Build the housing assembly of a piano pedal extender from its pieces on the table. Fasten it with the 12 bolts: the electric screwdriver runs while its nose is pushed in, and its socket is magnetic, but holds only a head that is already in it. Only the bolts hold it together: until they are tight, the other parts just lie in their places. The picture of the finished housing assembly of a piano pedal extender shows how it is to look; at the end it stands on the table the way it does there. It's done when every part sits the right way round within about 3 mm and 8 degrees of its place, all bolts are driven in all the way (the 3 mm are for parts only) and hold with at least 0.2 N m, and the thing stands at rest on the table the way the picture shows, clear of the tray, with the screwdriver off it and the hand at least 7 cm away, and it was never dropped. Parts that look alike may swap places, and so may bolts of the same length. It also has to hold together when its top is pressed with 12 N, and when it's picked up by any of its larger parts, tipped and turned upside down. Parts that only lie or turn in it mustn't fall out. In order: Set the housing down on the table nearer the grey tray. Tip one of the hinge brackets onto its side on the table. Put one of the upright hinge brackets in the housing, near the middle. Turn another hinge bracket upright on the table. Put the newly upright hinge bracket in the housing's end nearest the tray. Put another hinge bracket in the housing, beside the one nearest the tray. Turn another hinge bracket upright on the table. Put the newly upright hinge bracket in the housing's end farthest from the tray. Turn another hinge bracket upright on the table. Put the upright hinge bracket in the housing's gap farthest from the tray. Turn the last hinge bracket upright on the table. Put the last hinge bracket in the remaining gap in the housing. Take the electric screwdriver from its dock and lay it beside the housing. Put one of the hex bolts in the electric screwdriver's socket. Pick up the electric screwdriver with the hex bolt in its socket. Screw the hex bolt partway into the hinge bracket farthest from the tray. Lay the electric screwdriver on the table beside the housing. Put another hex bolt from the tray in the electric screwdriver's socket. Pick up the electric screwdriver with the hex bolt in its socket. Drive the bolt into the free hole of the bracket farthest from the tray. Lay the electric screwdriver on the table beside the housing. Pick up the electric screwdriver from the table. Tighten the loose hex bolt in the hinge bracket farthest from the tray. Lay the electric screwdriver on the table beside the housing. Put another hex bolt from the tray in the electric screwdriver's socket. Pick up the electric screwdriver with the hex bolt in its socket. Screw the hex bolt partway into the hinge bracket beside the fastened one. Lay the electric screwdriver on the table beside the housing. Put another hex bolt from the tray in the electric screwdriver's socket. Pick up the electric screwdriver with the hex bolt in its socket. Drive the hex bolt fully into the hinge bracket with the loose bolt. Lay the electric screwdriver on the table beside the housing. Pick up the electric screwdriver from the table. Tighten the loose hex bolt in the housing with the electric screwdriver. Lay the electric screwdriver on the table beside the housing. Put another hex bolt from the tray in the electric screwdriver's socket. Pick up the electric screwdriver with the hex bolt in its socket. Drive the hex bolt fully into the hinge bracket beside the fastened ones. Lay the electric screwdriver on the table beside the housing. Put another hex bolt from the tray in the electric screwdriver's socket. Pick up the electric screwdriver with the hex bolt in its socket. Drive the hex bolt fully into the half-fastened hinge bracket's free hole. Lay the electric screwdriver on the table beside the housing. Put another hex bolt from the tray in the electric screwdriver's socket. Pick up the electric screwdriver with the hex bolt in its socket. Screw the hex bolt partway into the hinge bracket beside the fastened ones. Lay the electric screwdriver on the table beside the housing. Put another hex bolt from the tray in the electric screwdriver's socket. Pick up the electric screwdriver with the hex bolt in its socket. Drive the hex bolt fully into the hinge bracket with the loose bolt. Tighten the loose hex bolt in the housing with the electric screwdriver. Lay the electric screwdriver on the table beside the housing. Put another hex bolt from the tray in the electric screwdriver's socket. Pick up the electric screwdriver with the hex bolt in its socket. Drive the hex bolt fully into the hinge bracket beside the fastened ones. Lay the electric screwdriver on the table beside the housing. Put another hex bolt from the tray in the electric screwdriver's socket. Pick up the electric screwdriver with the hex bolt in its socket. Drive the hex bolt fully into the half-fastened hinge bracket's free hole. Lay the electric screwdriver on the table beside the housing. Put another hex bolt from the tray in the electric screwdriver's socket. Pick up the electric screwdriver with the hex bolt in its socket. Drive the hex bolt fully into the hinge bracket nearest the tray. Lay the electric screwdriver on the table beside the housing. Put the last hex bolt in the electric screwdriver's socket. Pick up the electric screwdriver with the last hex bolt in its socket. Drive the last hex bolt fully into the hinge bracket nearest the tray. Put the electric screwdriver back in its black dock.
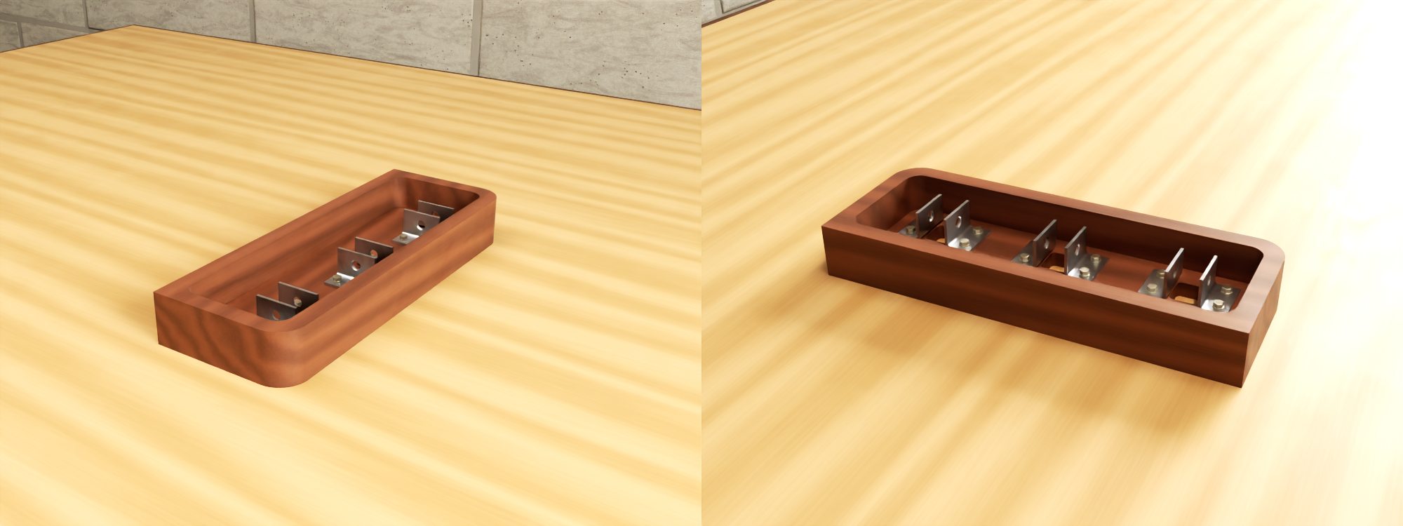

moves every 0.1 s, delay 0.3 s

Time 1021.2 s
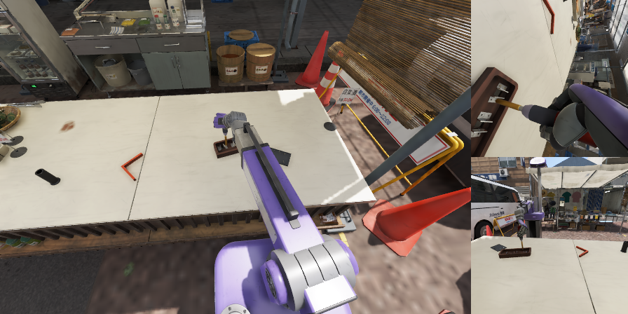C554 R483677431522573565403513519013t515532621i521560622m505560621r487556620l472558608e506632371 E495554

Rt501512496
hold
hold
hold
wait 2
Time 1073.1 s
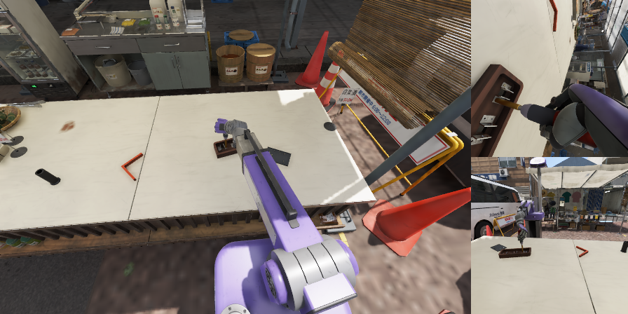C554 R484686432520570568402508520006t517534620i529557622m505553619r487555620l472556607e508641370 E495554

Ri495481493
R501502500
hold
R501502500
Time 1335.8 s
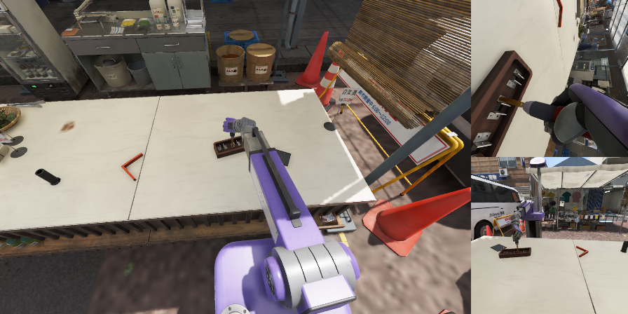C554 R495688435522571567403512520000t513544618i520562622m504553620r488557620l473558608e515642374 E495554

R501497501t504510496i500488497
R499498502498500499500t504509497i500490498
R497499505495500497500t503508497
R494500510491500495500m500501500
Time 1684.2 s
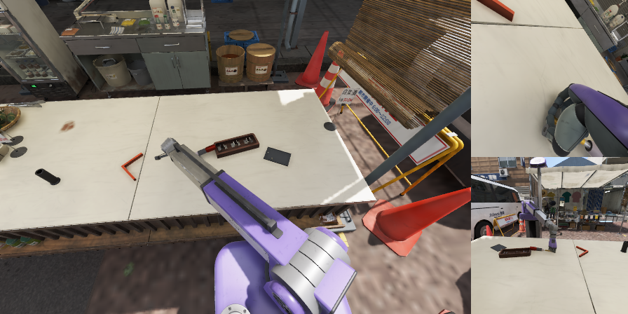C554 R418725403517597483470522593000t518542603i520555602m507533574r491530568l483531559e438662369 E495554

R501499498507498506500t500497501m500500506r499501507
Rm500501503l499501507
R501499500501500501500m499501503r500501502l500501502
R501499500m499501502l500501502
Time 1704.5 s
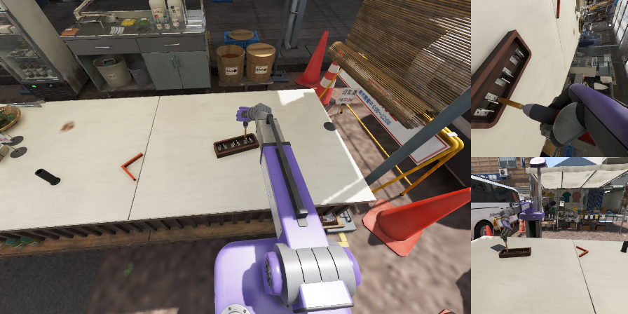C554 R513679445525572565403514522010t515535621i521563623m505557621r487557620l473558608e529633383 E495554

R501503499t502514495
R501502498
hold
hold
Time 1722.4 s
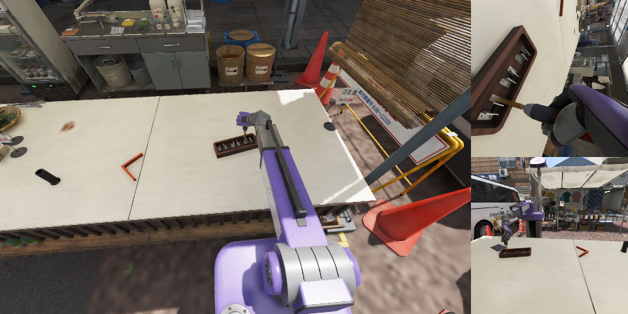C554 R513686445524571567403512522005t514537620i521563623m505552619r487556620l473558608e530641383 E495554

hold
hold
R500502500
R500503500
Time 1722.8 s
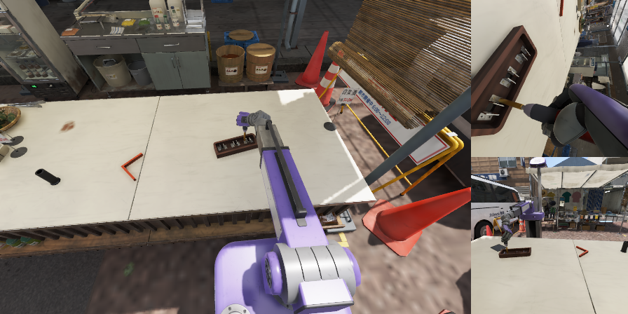C554 R513687445524571567403512522005t513537620i521563623m505552619r487556620l473558608e529641383 E495554

hold
hold
hold
R501503499
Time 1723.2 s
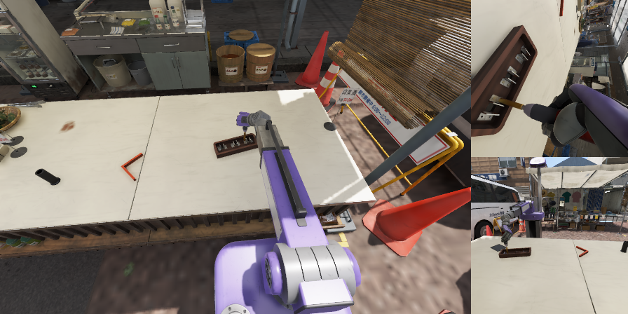C554 R513687445524571567403512522005t513537620i521563623m505552619r487556620l472558608e529641383 E495554

hold
hold
hold
R500503500
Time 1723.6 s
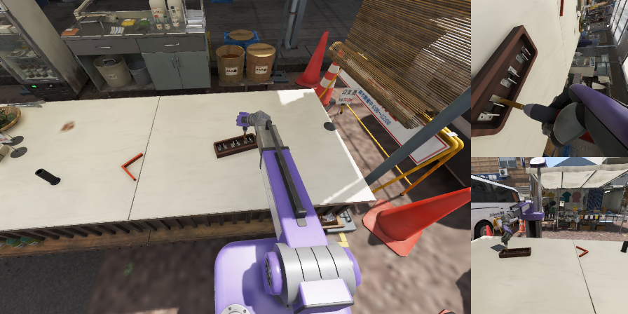C554 R513687445524571567403512522005t513537620i521563623m505552619r487556620l472558608e529641383 E495554

hold
hold
R501503499
hold
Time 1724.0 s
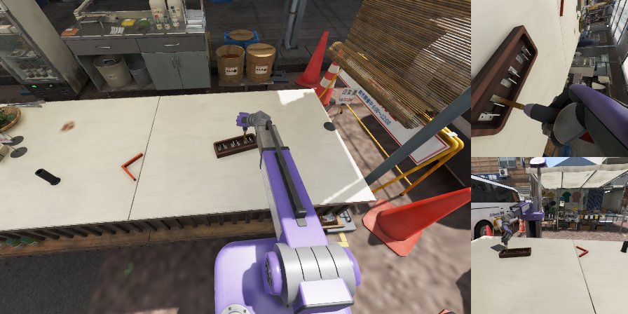C554 R513687445524571567403512522005t513537620i521563623m505552619r487556620l472558608e530642383 E495554

hold
hold
R500504500
hold
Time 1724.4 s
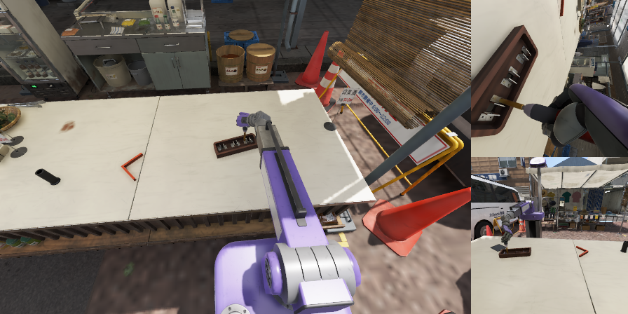C554 R513688445524571567403512522005t513537620i521563623m505552619r487556620l472558608e530642383 E495554

hold
R501502499
hold
hold
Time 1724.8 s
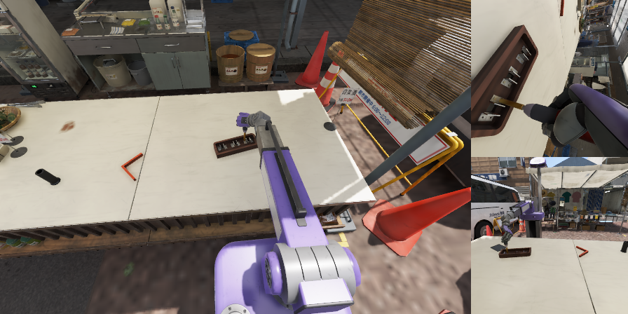C554 R513688445524571567403512522005t513537620i521563623m505552619r487556620l472558608e529642383 E495554

hold
hold
hold
hold
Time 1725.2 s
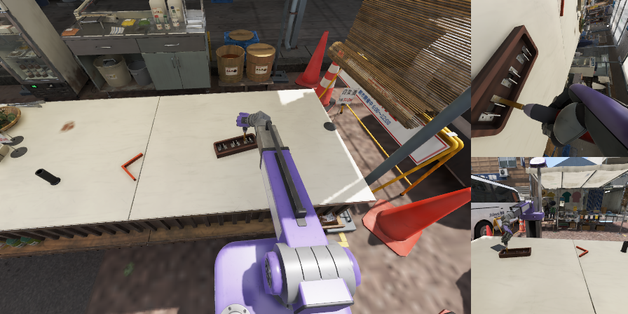C554 R513688445524571567403512522005t513537620i521563623m505552619r487556620l472558608e530642383 E495554

hold
hold
Ri499481494m500498499r500499500l500499500
hold
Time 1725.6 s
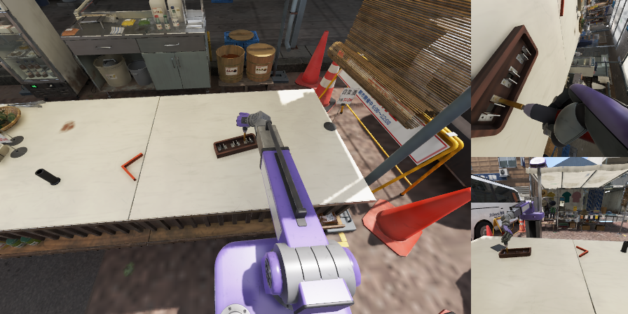C554 R513688445523570567403511522002t511540619i521563623m505552619r487556620l473558608e530642383 E495554

Rt506522489
R500503499
hold
hold
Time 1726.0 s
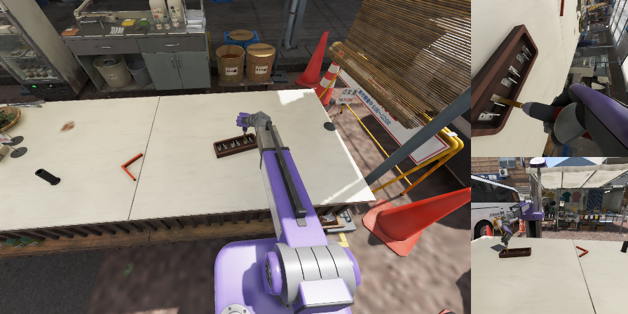C554 R513688445524570567403512522000t513542618i520562622m505552619r487555620l472557608e530642383 E495554

R500503499499500500500
R500502499t505518491i501484495m500499500
R500501500t505515494i501486496m500500501
R501499500t504513495i501487497m500501501
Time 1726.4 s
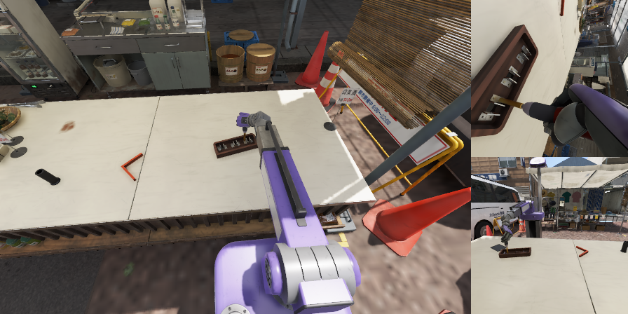C554 R513688445524570567403512522000t513542618i519562622m505552619r487555620l472557607e530642383 E495554

R501498500t504512496i500488497
R499498501498500499500t504511496i500489497m500501500
R494500503497500495500t504511496m500501500
R489501505495500491500t503510496i499489497
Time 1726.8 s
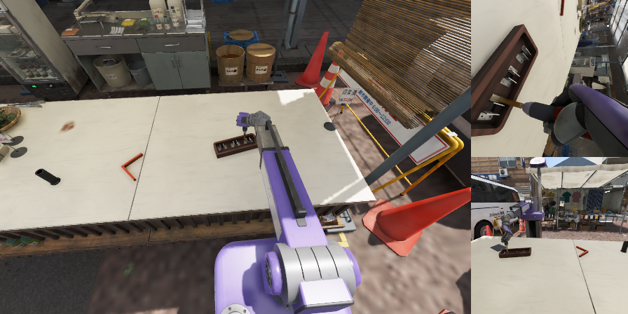C554 R513687445524570567403512522001t513541619i521562623m504553620r487555620l472557607e529642383 E495554

R483503506493500487500t503510497m500501501
R481504508492500484500i499490498
R479505508492500483500t503509497
R480506508492500483500
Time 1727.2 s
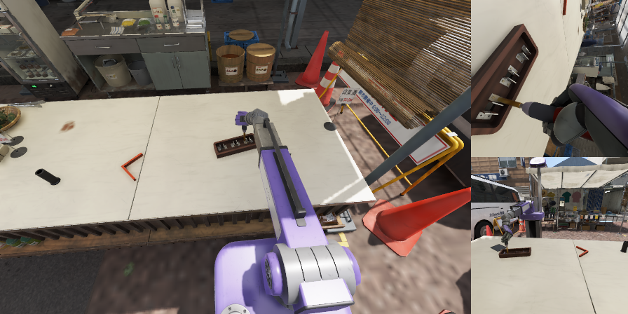C554 R511687446528571565404518522002t514541619i521562623m504554620r487555620l472557607e526640386 E495554

R482507508492500484500
R485507507493500486500
R490505504495500490500
R495503501497500494500i500491498
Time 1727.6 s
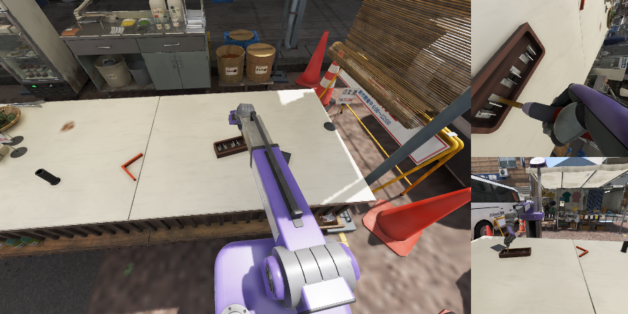C554 R504688449542570558410539519003t513540619i520562623m504554621r487555620l472557607e512637393 E495554

R499499499
R501495499
R502491499
R501487499
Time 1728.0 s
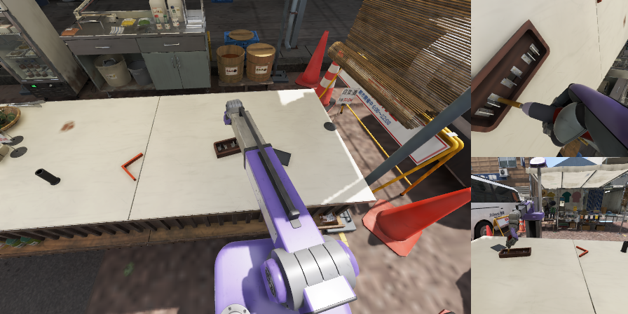C554 R500690451552567553417553516003t514540619i520562623m504554621r487555620l472557607e502637399 E495554

R500483498
R497482497i500491498
R492483496
R490487496t501510497
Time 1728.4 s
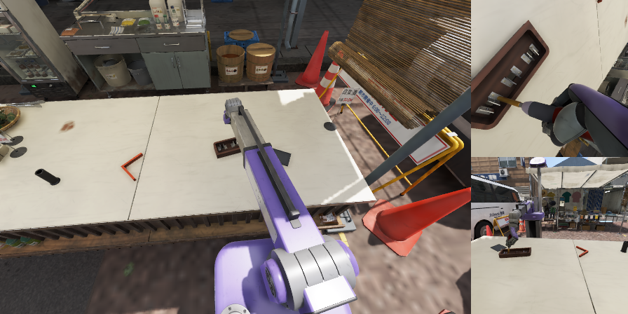C554 R500688451553566553417554515003t515540619i520562623m504554621r487555620l472557607e502635399 E495554

R493492497
hold
Rt500510496
hold
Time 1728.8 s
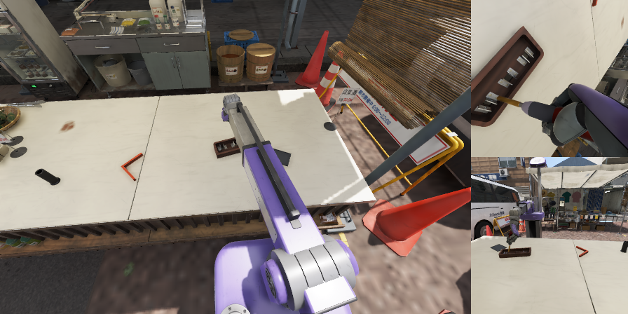C554 R497683450553566553417554515003t515541619i521562623m504554621r487555620l472557607e500630398 E495554

hold
hold
hold
hold
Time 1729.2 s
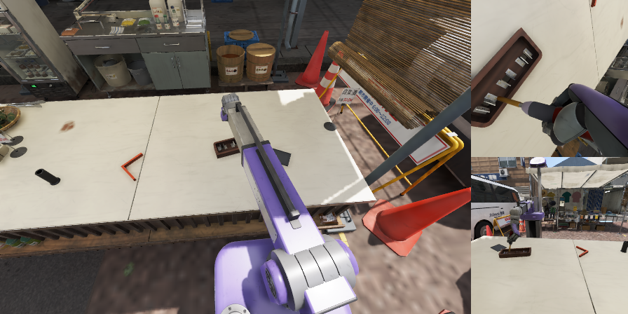C554 R496682450553566553417554515003t515541620i521562623m504554621r487555620l472557607e499630398 E495554

hold
hold
hold
hold
hold
hold
hold
Ri500491498
hold
hold
hold
hold
hold
hold
hold
hold
hold
hold
Rt501510496
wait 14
Ri500492498
hold
Rt501511495
hold
Ri499491498
Rt501510496
hold
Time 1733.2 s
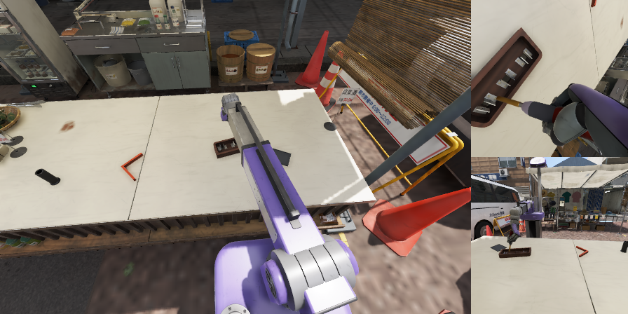C554 R496682450553566553417554515002t515541619i522563623m504554621r487555620l472557607e499630398 E495554

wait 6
Rt500510496
hold
hold
hold
R500495499499501500500
R497486500497503502500
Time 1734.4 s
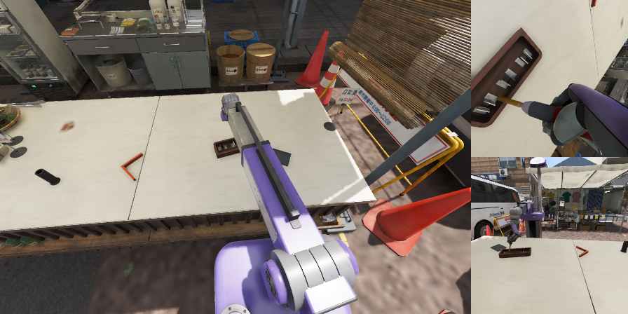C554 R496682450553566553417554515002t515541619i521563623m504554621r487555620l472557607e499630398 E495554

R491479501495505504500
R483477502492508506500
R477480502490510508500
R476485502488512510500
R479490501488513512500
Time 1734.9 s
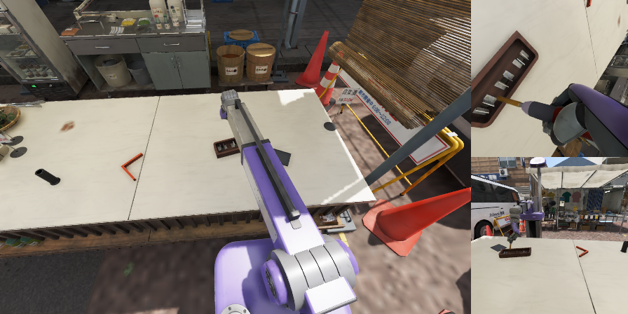C554 R495678450553569549416552516002t514541619i521563623m504554621r487555620l472557607e498626400 E495554

R483494500488513512500
R486497498488513513500
R489500497489513513500
R491502496490513514500
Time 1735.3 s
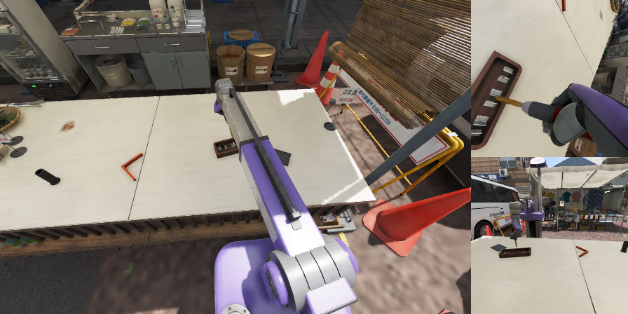C554 R486673451550581531413545522002t514541619i521563623m504554621r487555620l472557607e493619408 E495554

R493503494491513514500
R493505493491513515500
R493506491491513515500t501510496
R493509489492513515500
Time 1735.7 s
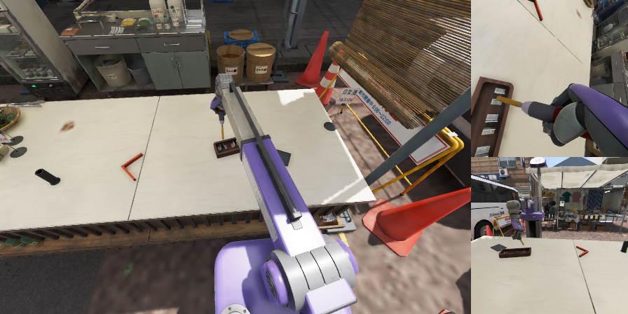C554 R480674449539591511411534531002t514541619i521563623m504554621r487555620l472557607e493618414 E495554

R493510488493512515500
R493512486494513516500
R492513485494513517500
R491515483495513517500
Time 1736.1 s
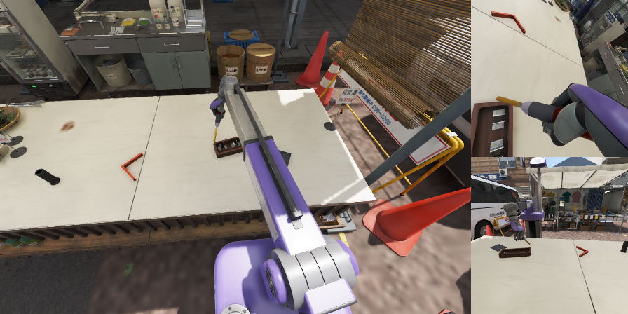C554 R477677446522597494412522543002t514541619i521563623m504554621r487555620l472557607e498621415 E495554

R490517481496512516500
R489519479496513516500
R487520477497513517500
R484521476498513517500i500492498
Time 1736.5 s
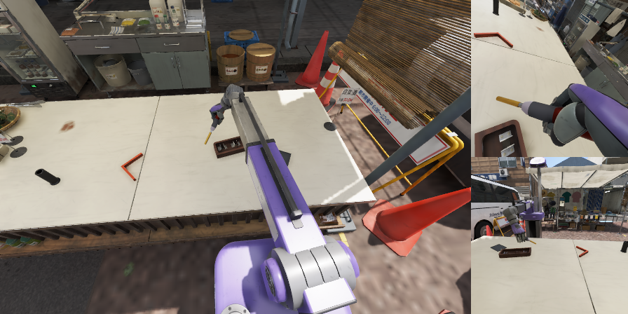C554 R472683440499599485418508556002t514541619i521563623m504554621r487555620l472557607e503630410 E495554

R482523473499513517500
R480526471499513517500
R477529469499513517500
R476532471500512515500t502511496
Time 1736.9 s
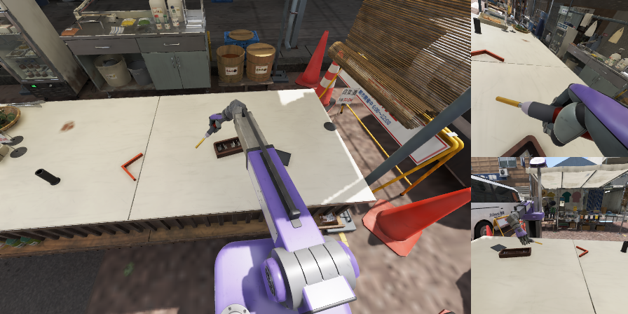C554 R466691432476595483428494569002t514541619i521563623m504554621r487555620l472557607e506642399 E495554

R479534476501510513500
R485533482501507510500
R492529488501505506500
R498521492501503503500
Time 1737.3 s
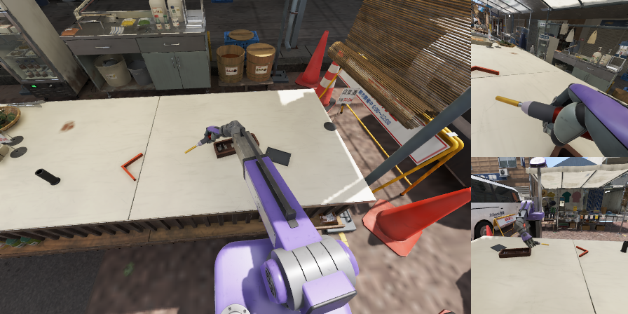C554 R456702421453588488443481580001t514542619i521562622m504554621r487555620l472557607e504658384 E495554

R500511496500501502500
R501503498
hold
hold
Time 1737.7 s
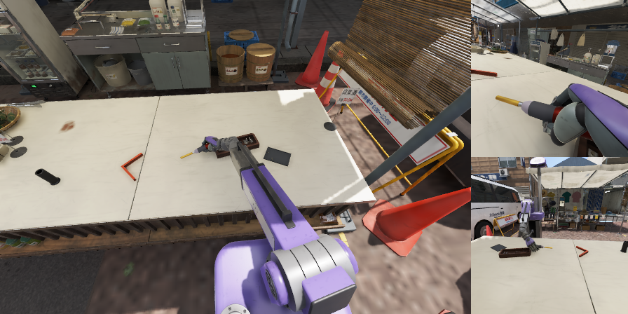C554 R452714417445583493452475584001t514542619i521562623m504554621r487555620l472557607e502671376 E495554

hold
hold
hold
hold
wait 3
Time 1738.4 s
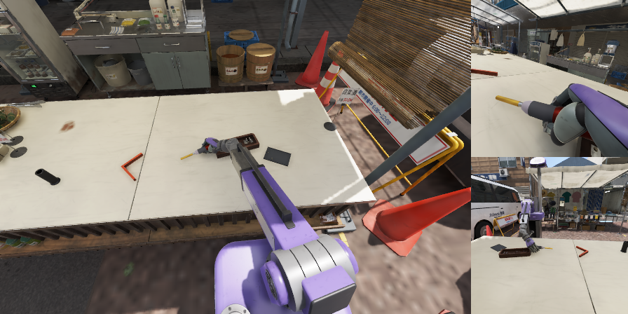C554 R452715416444582492452475584001t514542619i521562623m504554621r487555620l472557607e502672376 E495554

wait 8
Rt503510496
R500499499501501498500
R499501499501503495500
R499503499501504494500
R500505499
R501505500501501499500
R501504500t501510496
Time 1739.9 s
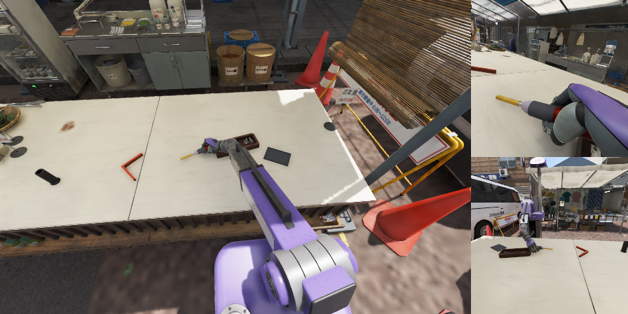C554 R451716416447585494453476585001t515542619i521562623m504554621r487555620l472557607e501672375 E495554

R501502500t501505498i500497499
Rt500499500i500501500
Rm500501500r500501500l500501500
Rt500499500
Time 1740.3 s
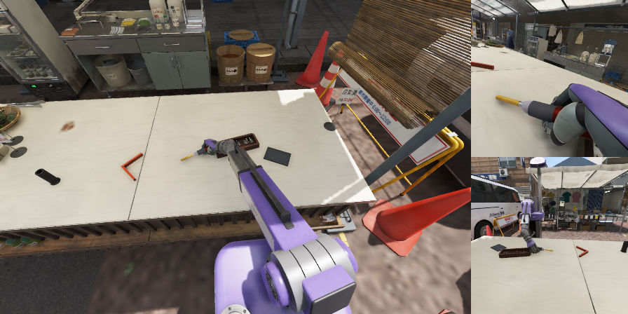C554 R451718416449586496454476585001t515542619i521562623m504554621r487555620l472557607e500673375 E495554

Ri500501500m500502500r500502500l500502500
Rt501500500i500502500m500503500r500503500l500503500
Rt501500499r500503500
Rt501500499i500501500
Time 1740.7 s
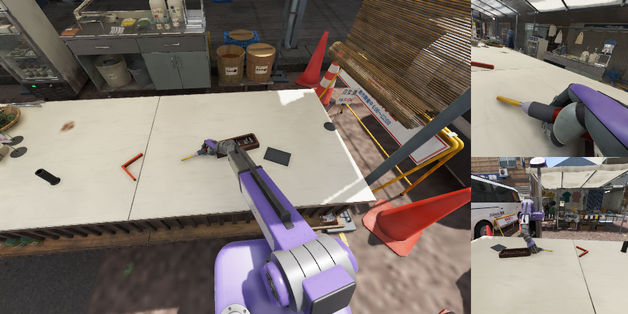C554 R451719417448586496454476585006t515539619i521564623m504555621r487555620l472558608e500674375 E495554

hold
Rt501502499i500499500m500499500r500499500
Rt501498500i500503500m500504500r500503500l501502500
Rt501493501i500504500m500508501r500507500l500508500
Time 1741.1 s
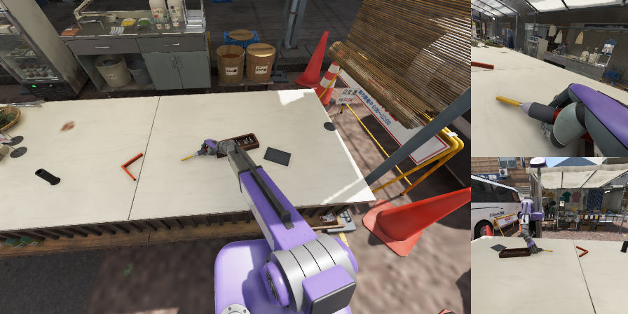C554 R451719417448586496454476585010t515537619i521566623m504558621r487558620l472560608e500674375 E495554

Rt501490502i500505500m500509501l500510500
Ri500501500m500505501r500506500l500506500
Rt500493502i500503500m500505501r500507500l500504500
Rt499495501i500503500m500505500r500507500l500505500
